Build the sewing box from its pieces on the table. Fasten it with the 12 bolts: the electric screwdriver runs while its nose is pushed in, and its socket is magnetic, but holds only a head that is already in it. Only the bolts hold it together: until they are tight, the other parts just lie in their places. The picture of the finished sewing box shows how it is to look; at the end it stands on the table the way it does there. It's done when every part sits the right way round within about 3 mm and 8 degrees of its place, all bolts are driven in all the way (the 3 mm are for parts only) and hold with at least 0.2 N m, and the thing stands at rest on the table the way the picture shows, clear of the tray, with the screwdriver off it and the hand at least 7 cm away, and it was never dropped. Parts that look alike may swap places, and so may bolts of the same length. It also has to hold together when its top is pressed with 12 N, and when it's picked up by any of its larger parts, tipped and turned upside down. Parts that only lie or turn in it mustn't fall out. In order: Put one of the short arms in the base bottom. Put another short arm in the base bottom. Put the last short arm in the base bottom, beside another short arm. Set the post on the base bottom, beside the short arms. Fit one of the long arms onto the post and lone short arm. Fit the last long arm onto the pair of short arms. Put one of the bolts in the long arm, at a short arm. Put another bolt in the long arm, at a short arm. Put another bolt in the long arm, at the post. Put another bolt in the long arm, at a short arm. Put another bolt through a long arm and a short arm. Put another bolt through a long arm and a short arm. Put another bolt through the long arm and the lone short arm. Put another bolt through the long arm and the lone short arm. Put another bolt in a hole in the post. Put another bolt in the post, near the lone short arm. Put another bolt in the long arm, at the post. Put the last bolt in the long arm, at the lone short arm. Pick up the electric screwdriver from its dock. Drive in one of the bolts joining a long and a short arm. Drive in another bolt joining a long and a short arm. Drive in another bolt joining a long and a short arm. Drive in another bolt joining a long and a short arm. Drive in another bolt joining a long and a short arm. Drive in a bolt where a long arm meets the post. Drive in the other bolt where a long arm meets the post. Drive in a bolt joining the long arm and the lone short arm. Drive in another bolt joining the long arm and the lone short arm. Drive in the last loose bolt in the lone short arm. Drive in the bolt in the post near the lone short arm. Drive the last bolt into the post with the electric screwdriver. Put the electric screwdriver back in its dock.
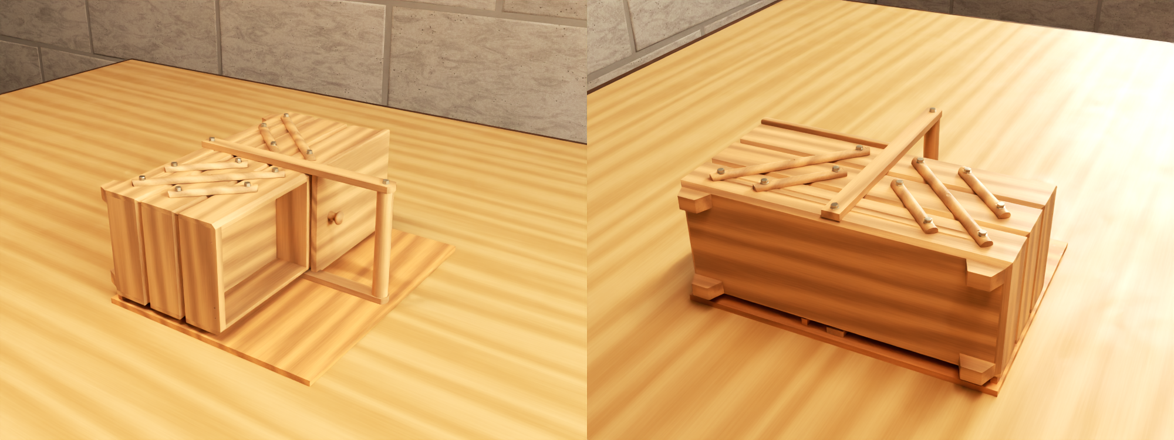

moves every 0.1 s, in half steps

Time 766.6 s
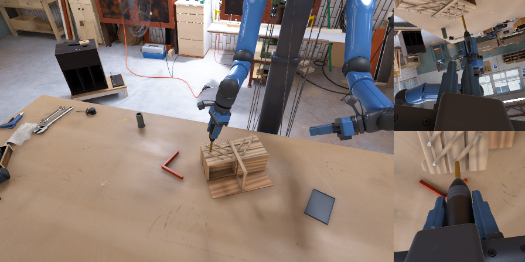C541 R514672445475597496533504406036e554623523 L605646420416547527452460422010e666615482

R498504501
R496504501
R495504504499500496500
R493504505497500493500
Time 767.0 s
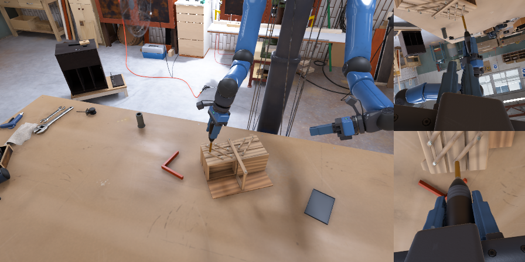C541 R514672445477597494533503406036e554623523 L605646420416547527452460422010e666615482

R491504504498500490500
R493506503499500492500
R495506504498500494500
R497506503499500496500
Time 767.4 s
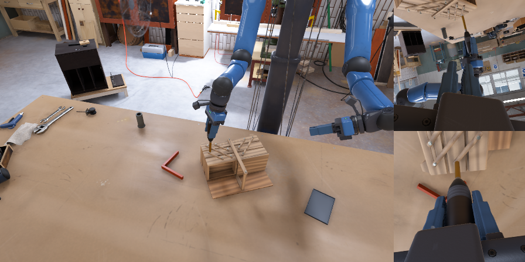C541 R512672446482598493533499406036e552623524 L605646420416547527452460422010e666615482

hold
hold
R498508501
hold
R501508502
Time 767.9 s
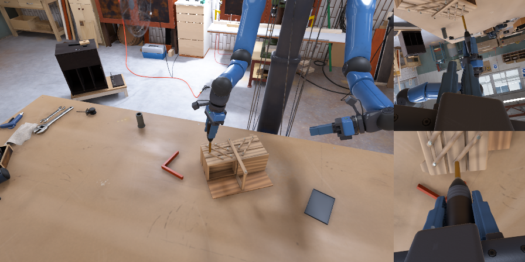C541 R512672446482598493533499406036e552623524 L605646420416547527452460422010e666615482

hold
hold
R498506501
hold
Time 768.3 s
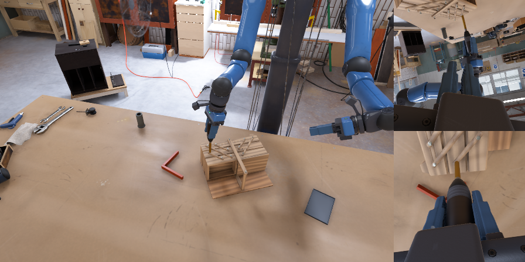C541 R512673446482598493533499406036e552623524 L605646420416547527452460422010e666615482

R501506502
hold
hold
hold
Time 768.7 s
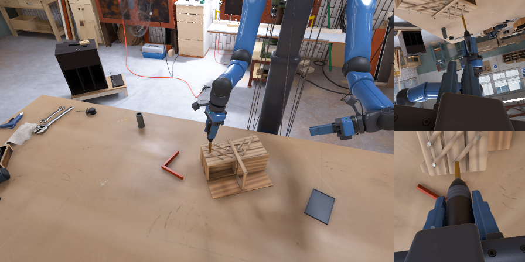C541 R512673446482598493533499406036e552623524 L605646420416547527452460422010e666615482

hold
hold
hold
hold
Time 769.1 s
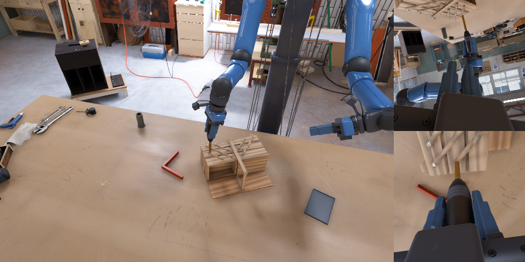C541 R512673446482598493533499406036e552623524 L605646420416547527452460422010e666615482

hold
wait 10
R500508500
hold
hold
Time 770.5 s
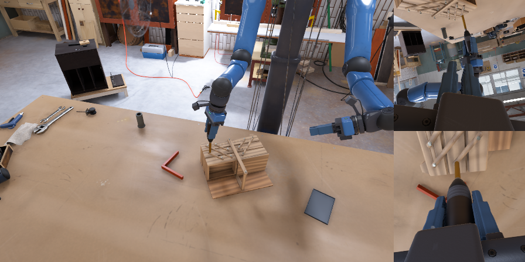C541 R512673446482598493533499406036e552623524 L605646420416547527452460422010e666615482

R501508502
hold
hold
hold
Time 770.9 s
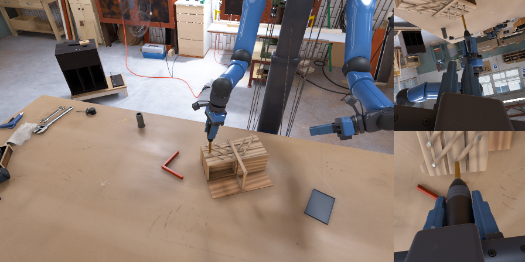C541 R512673446482598493533499406036e552623524 L605646420416547527452460422010e666615482

R499508503
hold
R501508502
R501508502
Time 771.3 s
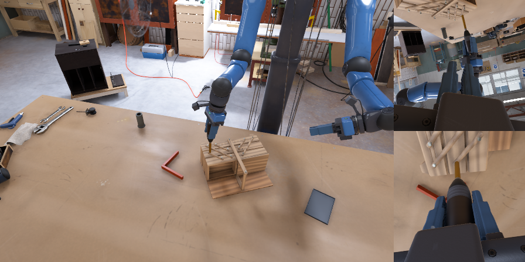C541 R512673446482598492533499406036e552623524 L605646420416547527452460422010e666615482

hold
R501508502
R501510502
hold
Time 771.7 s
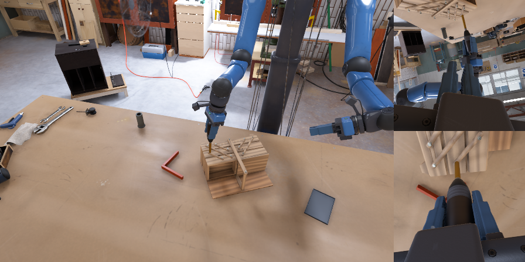C541 R512674446482598493533499406036e552623524 L605646420416547527452460422010e666615482

hold
hold
hold
hold
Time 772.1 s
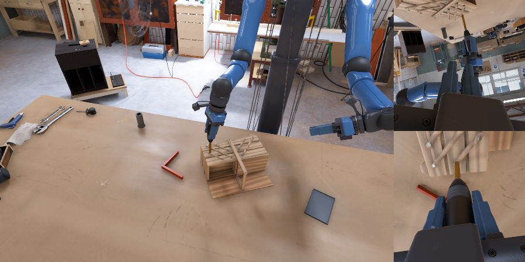C541 R512674446482598493533499406036e552623524 L605646420416547527452460422010e666615482

hold
R501510502
hold
R500508500
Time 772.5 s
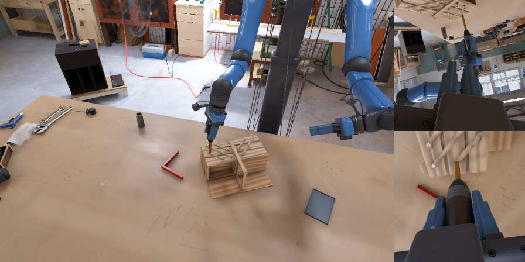C541 R512674446482598492533499406036e552623524 L605646420416547527452460422010e666615482

hold
hold
R499510503
hold
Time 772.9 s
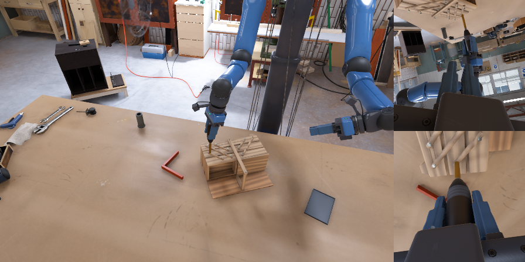C541 R512674446482598493533499406036e552623524 L605646420416547527452460422010e666615482

hold
R501508502
R501510502
hold
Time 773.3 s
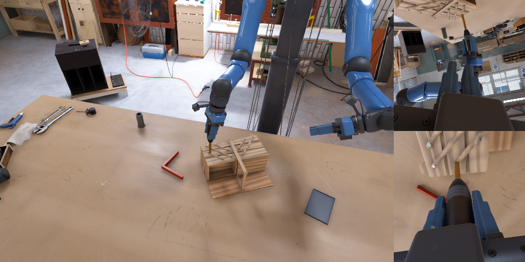C541 R512674446482598493533499406036e552623524 L605646420416547527452460422010e666615482

hold
hold
hold
hold
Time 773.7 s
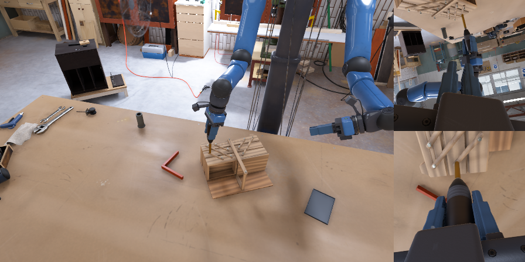C541 R512674446482598493533499406036e552623524 L605646420416547527452460422010e666615482

hold
hold
hold
R499508503
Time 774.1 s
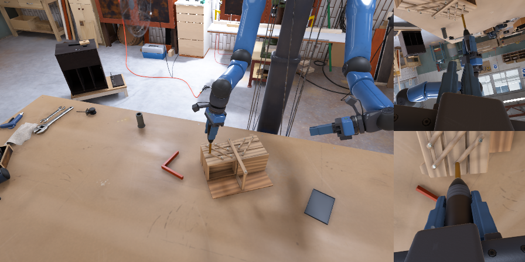C541 R512674446483598493534499406034e552623524 L605646420416547527452460422010e666615482

R499506503
hold
hold
R500508500
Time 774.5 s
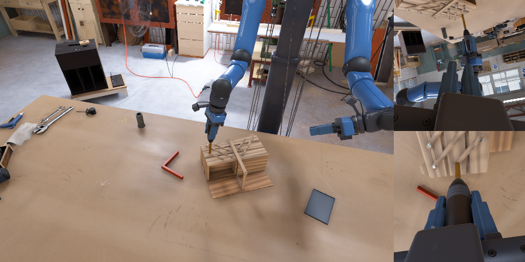C541 R512674446483598493533499406034e552623524 L605646420416547527452460422010e666615482

hold
hold
hold
hold
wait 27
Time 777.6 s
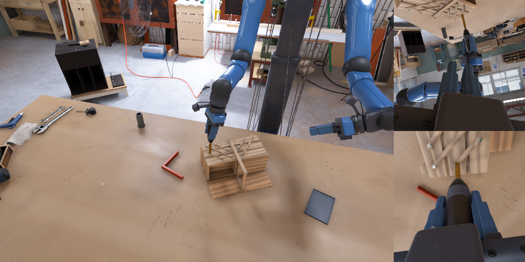C541 R512674446483598493533499406034e552623524 L605646420416547527452460422010e666615482

hold
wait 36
R498498501
R498484501
R510476494
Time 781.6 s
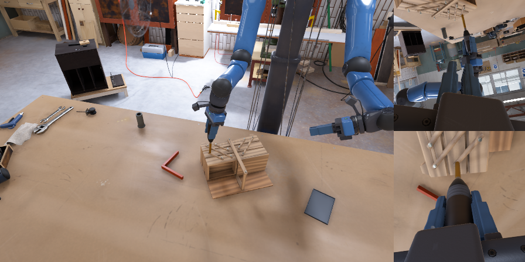C541 R512674446483598493533499406034e552623524 L605646420416547527452460422010e666615482

R530472484502500499500
R550478475
R561484469502500499500
R556488473
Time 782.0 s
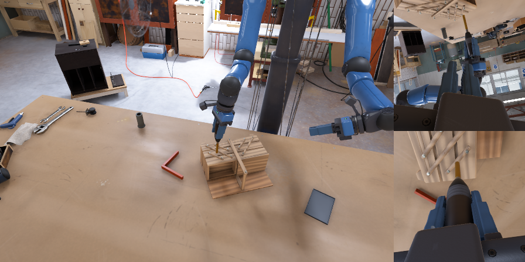C541 R522669441483598494533500406034e555621520 L605646420416547527452460422010e666615482

R539492480501500497500
R521494487
hold
hold
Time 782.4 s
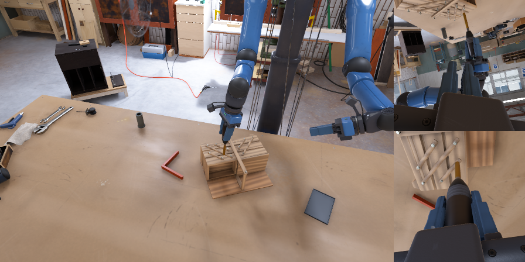C541 R527668438484599495533500406034e557619518 L605646420416547527452460422010e666615482

hold
hold
hold
hold
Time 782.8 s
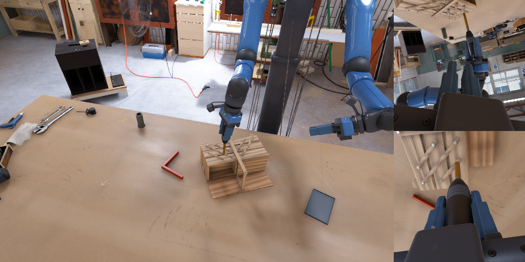C541 R527668438484599495533500406034e557619518 L605646420416547527452460422010e666615482

hold
hold
hold
hold
hold
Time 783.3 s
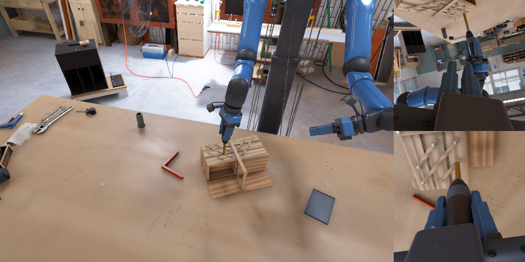C541 R527668438484599495533500406034e557619518 L605646420416547527452460422010e666615482

hold
hold
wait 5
R500500500
R494506500
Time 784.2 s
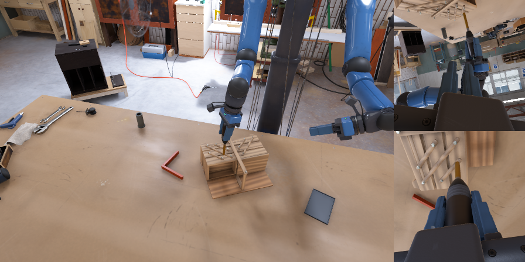C541 R527668438484599495533500406034e557619518 L605646420416547527452460422010e666615482

R489512500
R493514499
R497510499
R498504501
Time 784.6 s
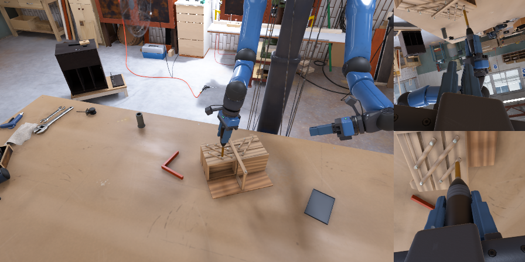C541 R525672437484599495533500406034e556619517 L605646420416547527452460422010e666615482

R501502502
R501500502
R501500502
hold
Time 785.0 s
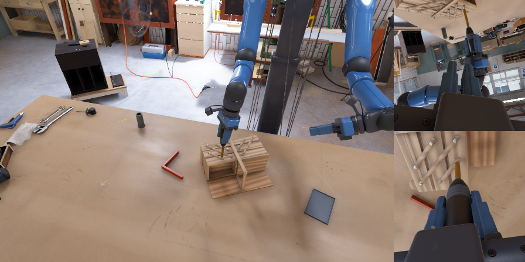C541 R525672437484599495533500406034e556619517 L605646420416547527452460422010e666615482

R501502502
R501504502
R500506500
R500508500
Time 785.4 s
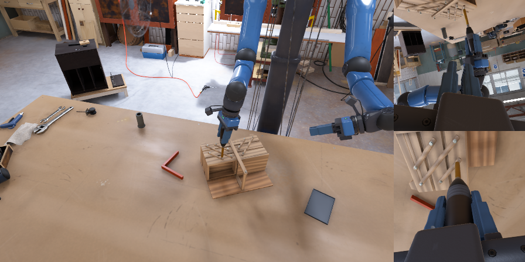C541 R525672437484599495533500406034e556619517 L605646420416547527452460422010e666615482

hold
hold
R500508500
hold
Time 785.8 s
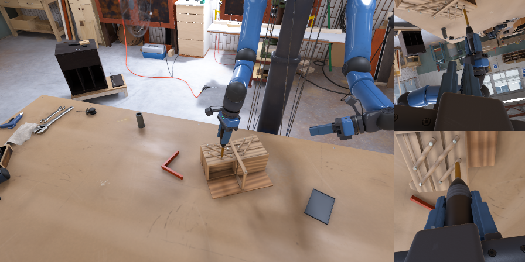C541 R525673437484599494533500406034e556619517 L605646420416547527452460422010e666615482

hold
hold
R499506503
R499506503
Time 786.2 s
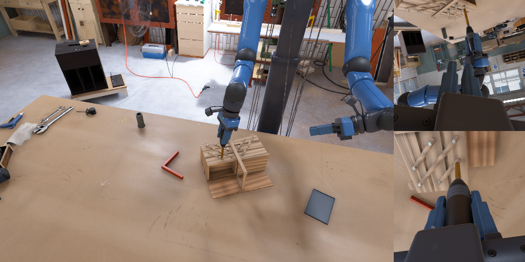C541 R525673437484599494533500406034e556619517 L605646420416547527452460422010e666615482

hold
hold
hold
hold
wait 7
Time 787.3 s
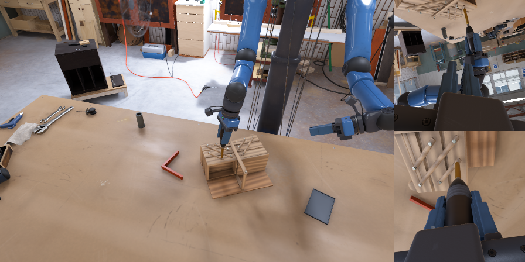C541 R525673437484599494533500406034e556619517 L605646420416547527452460422010e666615482

hold
hold
hold
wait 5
R501508502
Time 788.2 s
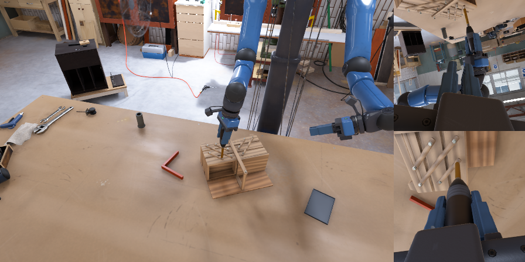C541 R525673437484599494533500406034e556619517 L605646420416547527452460422010e666615482

hold
hold
R501508504
hold
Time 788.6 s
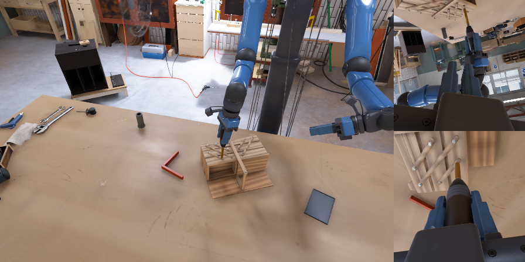C541 R525673437484598494533500406034e556619518 L605646420416547527452460422010e666615482

hold
hold
R501508502
hold
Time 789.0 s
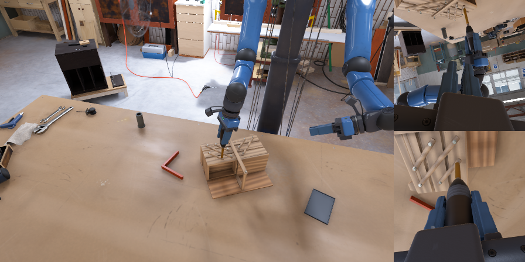C541 R525673437484599494533500406034e556619518 L605646420416547527452460422010e666615482

hold
hold
R501508502
hold
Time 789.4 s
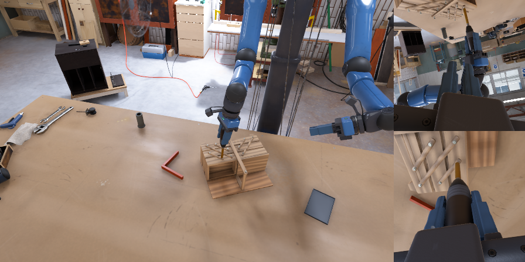C541 R525674437484599494533500406034e556619518 L605646420416547527452460422010e666615482

hold
R499508503
hold
hold
